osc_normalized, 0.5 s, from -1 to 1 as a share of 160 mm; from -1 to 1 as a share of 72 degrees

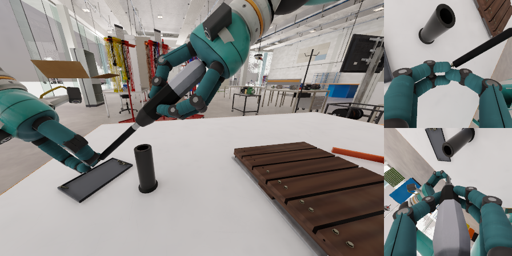R 406 24 227, -1 75 -66, -57 -54 -61, 18, tips 0 -18 144, 12 17 146, -12 19 146. L 397 146 118, 0 -64 -77, -59 -62 52, 0, tips 0 4 129, 12 -4 131, -12 -3 130. Base. Head -4 20. Camera 197 -7 256, 94 -7 -34, -8 -100 0

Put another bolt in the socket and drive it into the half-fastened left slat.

[0.013, 0.001, 0.001, -0.009, 0.204, -0.173, 0.94, 0.000, 0.000, 0.000, 0.000, 0.000, 0.000, 0.000, 0.000, 0.000, 0.000, 0.000, 0.000, 0.000, 0.000, 0.000, 1.00, 0.000, 0.025, 0.016, 0.000, -0.022, 0.016, 0.000, -0.018, 0.009, 0.000, 0.000, 0.000, 0.000, 0.000]
